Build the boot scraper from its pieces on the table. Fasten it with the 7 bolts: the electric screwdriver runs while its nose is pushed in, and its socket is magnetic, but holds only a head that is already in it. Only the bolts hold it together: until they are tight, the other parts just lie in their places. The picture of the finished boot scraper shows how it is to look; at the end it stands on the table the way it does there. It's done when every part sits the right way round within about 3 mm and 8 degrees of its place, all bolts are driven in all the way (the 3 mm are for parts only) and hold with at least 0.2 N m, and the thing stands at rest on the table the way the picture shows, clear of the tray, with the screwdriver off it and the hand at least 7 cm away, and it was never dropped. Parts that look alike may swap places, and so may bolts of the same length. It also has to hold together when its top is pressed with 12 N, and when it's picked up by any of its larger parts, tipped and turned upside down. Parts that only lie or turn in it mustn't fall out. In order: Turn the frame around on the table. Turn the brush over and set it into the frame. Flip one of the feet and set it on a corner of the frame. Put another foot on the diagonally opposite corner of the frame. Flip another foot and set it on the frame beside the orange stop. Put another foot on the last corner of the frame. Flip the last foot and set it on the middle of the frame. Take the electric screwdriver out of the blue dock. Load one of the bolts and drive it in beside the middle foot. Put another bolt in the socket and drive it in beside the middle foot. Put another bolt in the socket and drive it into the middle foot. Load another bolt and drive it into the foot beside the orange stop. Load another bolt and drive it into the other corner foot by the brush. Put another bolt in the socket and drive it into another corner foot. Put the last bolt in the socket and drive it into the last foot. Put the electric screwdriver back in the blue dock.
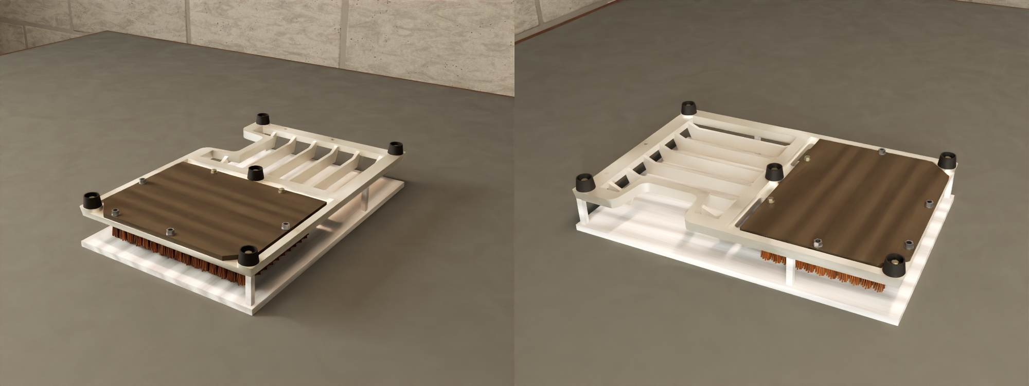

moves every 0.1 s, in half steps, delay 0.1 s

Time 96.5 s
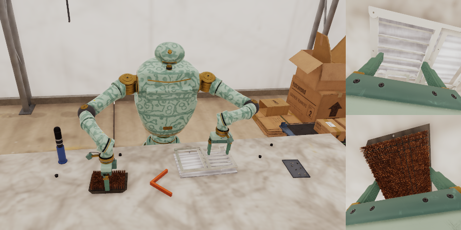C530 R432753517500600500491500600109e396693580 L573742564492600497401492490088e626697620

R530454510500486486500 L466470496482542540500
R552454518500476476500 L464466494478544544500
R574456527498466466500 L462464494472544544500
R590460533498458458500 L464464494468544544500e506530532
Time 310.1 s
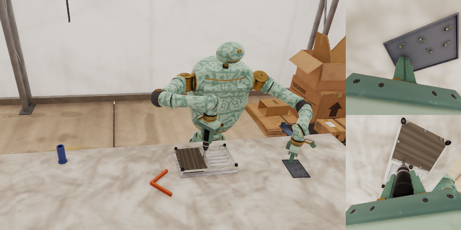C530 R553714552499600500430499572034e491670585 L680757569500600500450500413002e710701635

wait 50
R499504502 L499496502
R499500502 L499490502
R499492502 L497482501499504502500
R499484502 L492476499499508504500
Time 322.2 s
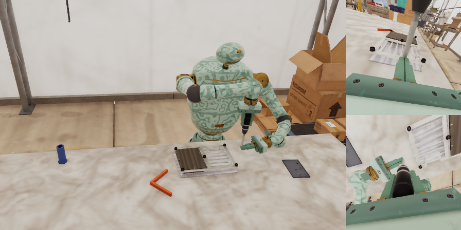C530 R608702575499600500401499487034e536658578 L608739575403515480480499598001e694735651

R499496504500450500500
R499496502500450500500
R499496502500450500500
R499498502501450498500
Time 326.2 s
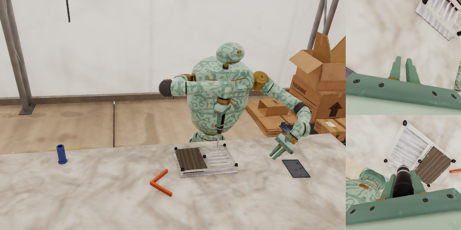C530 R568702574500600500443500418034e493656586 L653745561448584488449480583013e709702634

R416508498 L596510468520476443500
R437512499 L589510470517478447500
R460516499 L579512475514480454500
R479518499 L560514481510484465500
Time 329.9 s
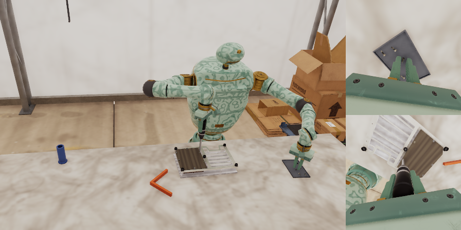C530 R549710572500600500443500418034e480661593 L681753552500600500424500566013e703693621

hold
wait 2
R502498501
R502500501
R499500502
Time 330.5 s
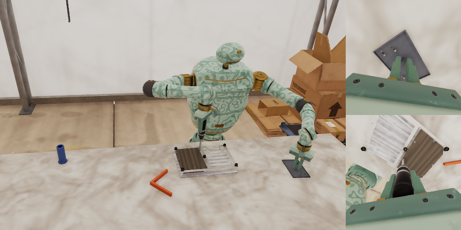C530 R550711572499600500443500418034e480661593 L680753552500600500424500566013e703693621

R499498504
R499498504
R499500502
R500502500
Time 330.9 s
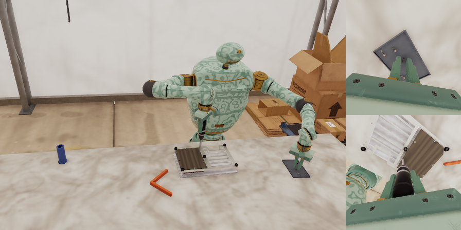C530 R549711573500600500443500418034e480662593 L680753552500600500424500566013e703693621

R500502500
hold
R499500502
hold
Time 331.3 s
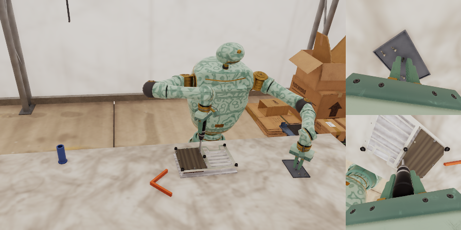C530 R549712572500600500443500418034e480662593 L681753552500600500424500566013e703693621

hold
hold
R499498502
R500498500
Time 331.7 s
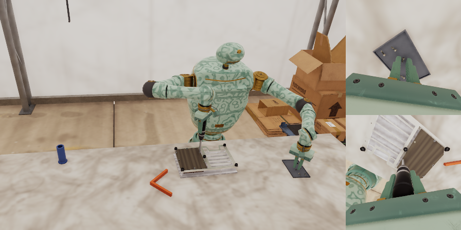C530 R549712572500600500443500418034e480662593 L681753552500600500424500566013e703693621

hold
R501500503
R501500504
R497498501
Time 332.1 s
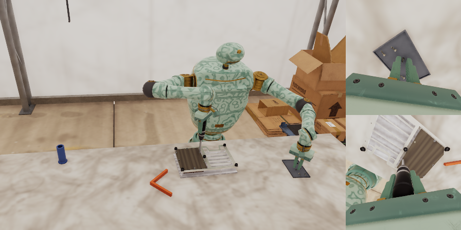C530 R550712573499600500443499418034e480662593 L680753552500600500424500566013e703693621

hold
R500498500
R504498501
hold
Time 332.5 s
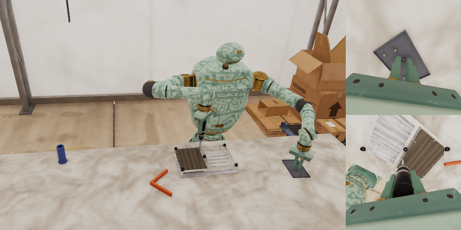C530 R549712572500600500443500418034e480662593 L680753552500600500424500566013e703693621

R499498502
hold
hold
hold
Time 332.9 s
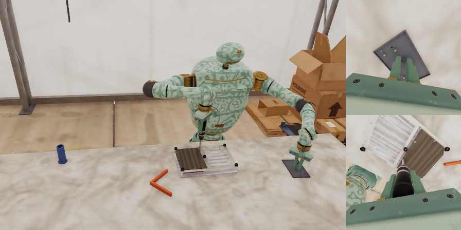C530 R549712572500600500443500418034e480662593 L680753552500600500424500566013e703693621

hold
Re500528494
hold
hold
hold
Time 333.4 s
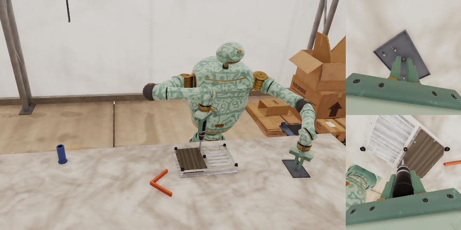C530 R549712572500600500443500418034e480666592 L681753552500600500424500566013e703693621

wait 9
R500498500
R501498498
R501498503
R500500506
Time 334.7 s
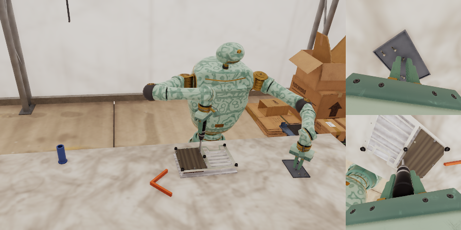C530 R550712572499600500443500418034e480665592 L680753552500600500424500566013e703693621

R497498503
R496498499
R501500498
R504500501
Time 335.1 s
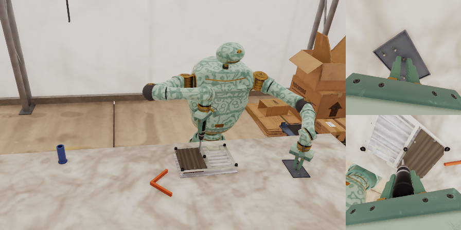C530 R549712572500600500443500418034e480666592 L680753552500600500424500566013e703693621

R503498503
R499498502
R497498501
hold
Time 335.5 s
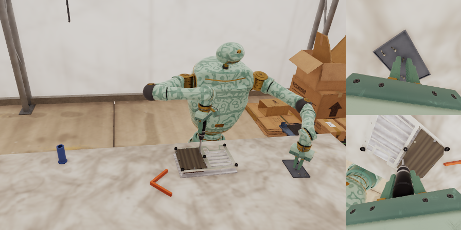C530 R549712572500600500443500418034e480666592 L680753552500600500424500566013e703693621

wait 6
R499500502
hold
hold
R500498500
hold
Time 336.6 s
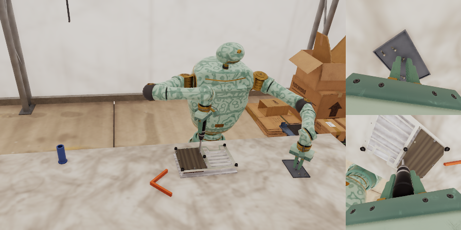C530 R549712572500600500443500418034e480666592 L681753552500600500424500566013e703693621

hold
R499500502
hold
R499498502
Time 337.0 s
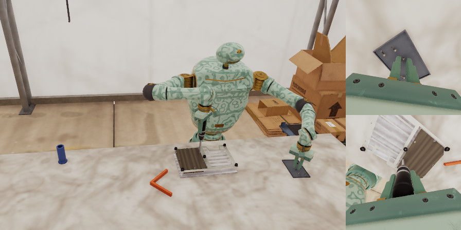C530 R549712572500600500443500418034e480666592 L681753552500600500424500566013e703693621

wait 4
R499500502
hold
hold
R500498500
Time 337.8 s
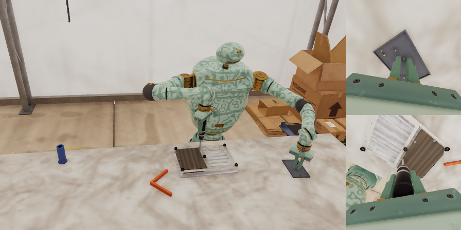C530 R549712573500600500443500418034e480666593 L681753552500600500424500566013e703693621

hold
hold
hold
hold
R499500502
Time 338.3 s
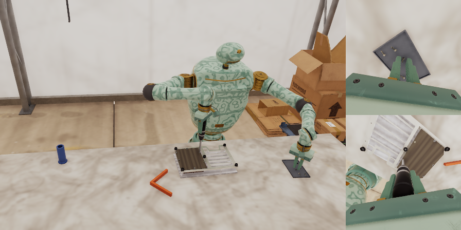C530 R549712572500600500443500418034e480666592 L680753552500600500424500566013e703693621

hold
R499498502
hold
hold
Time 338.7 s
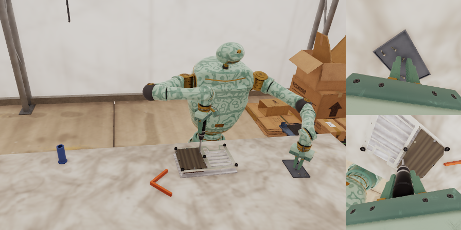C530 R549712572500600500443500418034e480666593 L681753552500600500424500566013e703693621

hold
hold
R499500502
hold
hold
R500498500
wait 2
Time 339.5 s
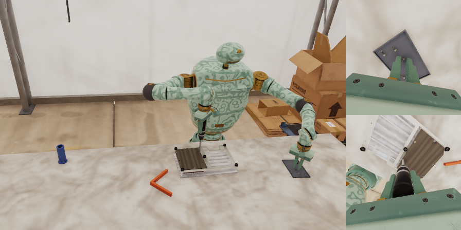C530 R549712572500600500443500418034e480666592 L681753552500600500424500566013e703693621

R499500502
hold
R499498502
hold
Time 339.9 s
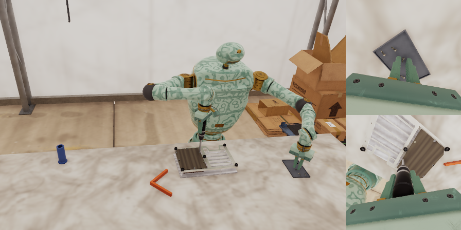C530 R549712572500600500443500418034e480666593 L681753552500600500424500566013e703693621

hold
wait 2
R499500502 L499500502
R499504502 L499504502
R500508500 L499510502
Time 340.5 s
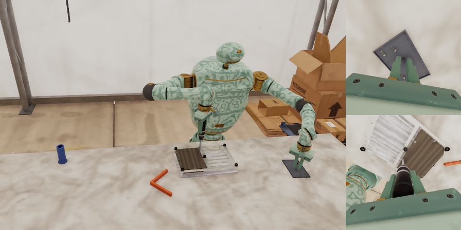C530 R549712572500600500443500418034e480666593 L680753552500600500425500566013e703693621

R500508500 L500512500
L500512500
R499506502 L500508500
L500504500
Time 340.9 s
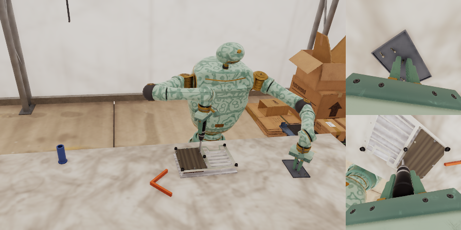C530 R549712572500600500443500418034e480666592 L681756552500600500424499566013e702694621

L499502502
hold
R499506502 L500500500
L500500500498500499486
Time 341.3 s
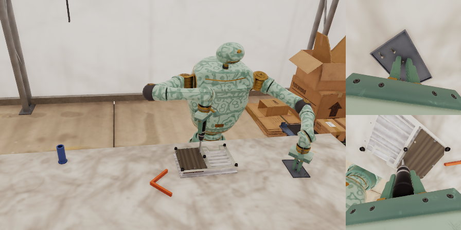C530 R549713573500600500443499418034e480666592 L681757552500600500424500566013e702694621

hold
L500498500
hold
hold
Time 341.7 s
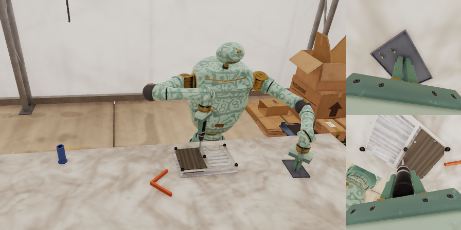C530 R549713573500600499443499418034e480666592 L681757552500600499424500566006e702695621

hold
hold
R499506502
hold
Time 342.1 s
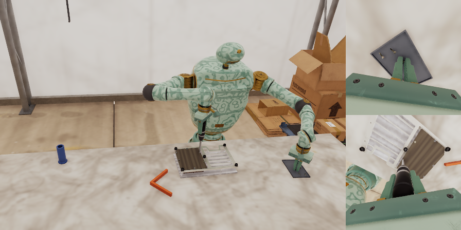C530 R549713573500600499443499418034e480666592 L681757552500600499424500566006e702695621

L497496501
L496494501
R500506500 L494494498
L492498497
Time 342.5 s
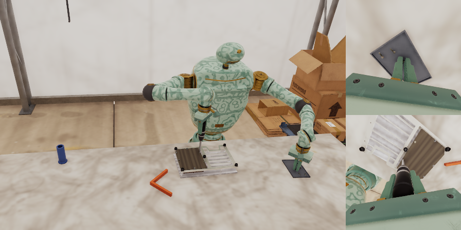C530 R549713573500600499443499418034e480666592 L680756552500600499424500566006e702694621

L492502497
L496504499
hold
R500506500 L500500500500500500514
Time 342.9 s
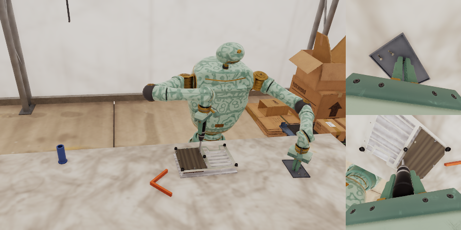C530 R549713572500600500443500418034e480666592 L679756551500600499424500566006e701695621

L500500500500500500506
R499506502
hold
hold
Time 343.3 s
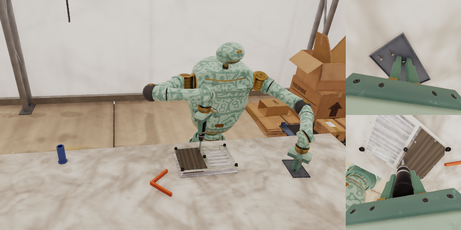C530 R549713573500600500443499418034e480666592 L679757551500600499424500566012e701695620

hold
R500506500
L501498503
L504498506
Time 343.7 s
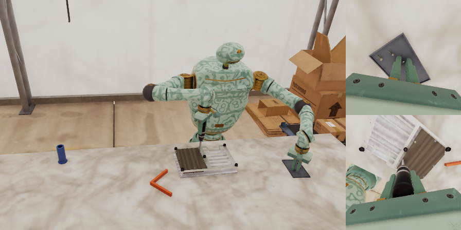C530 R550714572499600500443499418034e480667592 L679757551500600499424500566012e701695621

L507500509
R499506502 L511502512
L509502512
L506502508
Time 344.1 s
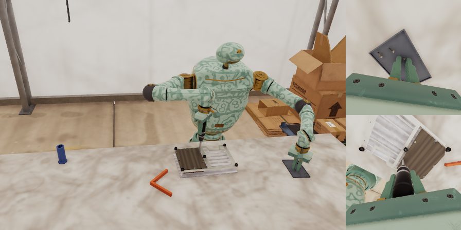C530 R550714573500600500443499418034e480667592 L681757554500600499424500566012e703695623

R500506500
L501500503
hold
L500500500
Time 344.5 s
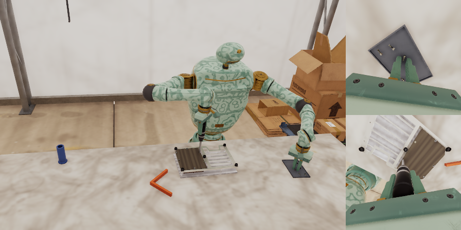C530 R550714572499600500443499418034e480667592 L681757554500600499424500566012e704695623

L500500500500500500488
hold
L500500500
hold
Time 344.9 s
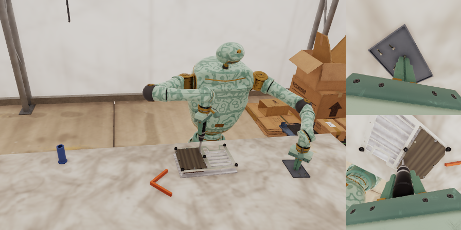C530 R550714572499600500443499418034e480667592 L681757554500600499424500566002e704695623

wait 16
L500498500
R499502502 L500492500
R499496502 L497486501499502502500
R499488502 L490478503498504506500
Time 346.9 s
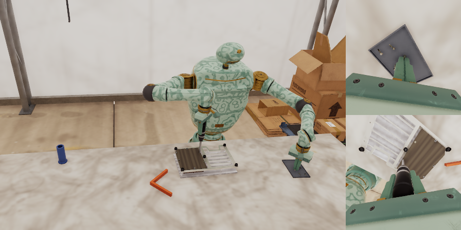C530 R550713573499600500443499418034e480666592 L681756554500600499425500566002e704694623

R508478501 L476474507498506512500
R520466503 L455474514494510523500
R541464504 L431478520490516535500e513524530
R564468506 L408484525486522546500
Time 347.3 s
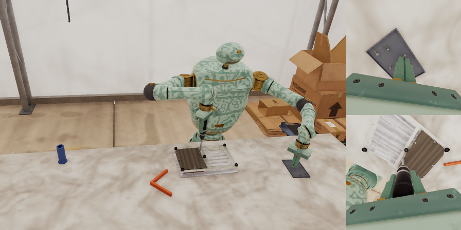C530 R553709573500600500443500418034e484663590 L674751556487599496429493570002e707696627

R583472504 L399488528481524553500
R598474505 L396488529479524554500
R604474507 L396484531476522555500
R603476509 L394482530474522556500
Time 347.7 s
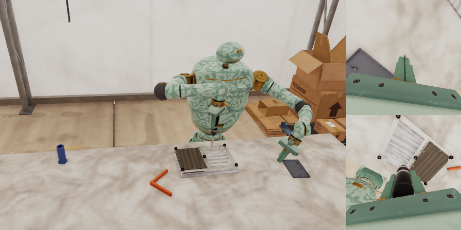C530 R572703573499600500443500418034e503659582 L652748562451586488448482584002e709706636

R603476509 L394482528472520556500
R604478507e601490485 L396480529471518553500
R597480507 L398480530469516553500
R587486505 L400480530466512554500
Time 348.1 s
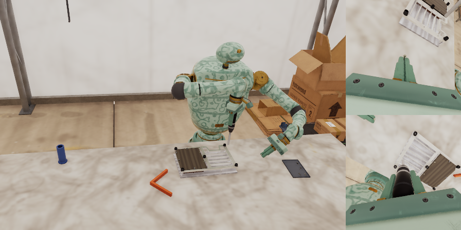C530 R594699575499600500443500418034e525656578 L630744568420557483469484594002e705720643

R568490505 L405476530467510550500
R543500505 L419480526472508543500e444562531
R523506500 L438486518478506532500
R509508499 L462492512486502521500
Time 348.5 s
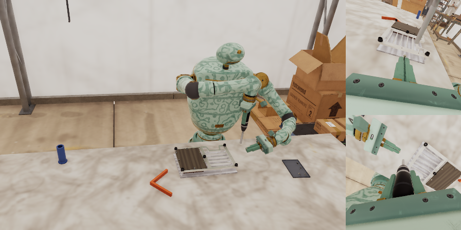C530 R607698576499600500443500418034e536654579 L611740574404522481480497598002e695733650

R502506501 L480496508494500511500
hold
L497498503499502502500
L499498502
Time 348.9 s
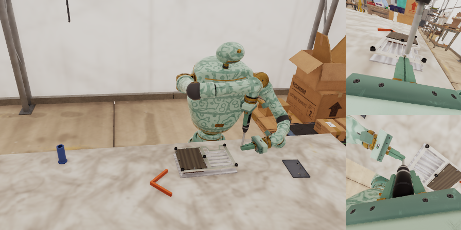C530 R608699576500600500443500418034e536655579 L608739575403515481480500598002e693735651

L500498500500500500500
hold
hold
hold
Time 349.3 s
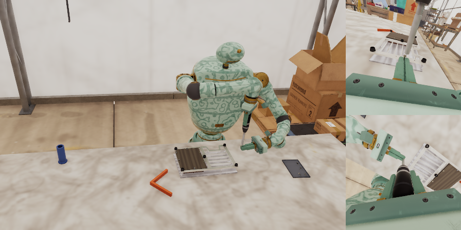C530 R608699576500600500443500418034e536655579 L608739575403514481481500598002e693735651

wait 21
R498498499
R498502499
R499506497
R501506498
R500504500500504500500
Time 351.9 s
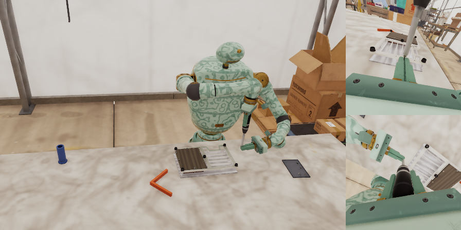C530 R608701575500600500443500418034e536656579 L608739575403514481481500598002e693735651

R499500502500520500500
R497498501500536500500
R499498502500544500500e501516496
R501498503500546500500
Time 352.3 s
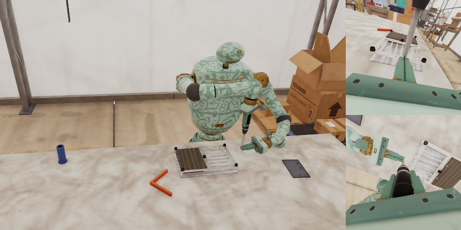C530 R607701575500600500425500433034e536658578 L608739575403515481481500598002e693735650

R501500504500546500500
R501498504498544499500
R499498502500544500500 L499498502
R500498500500546500500
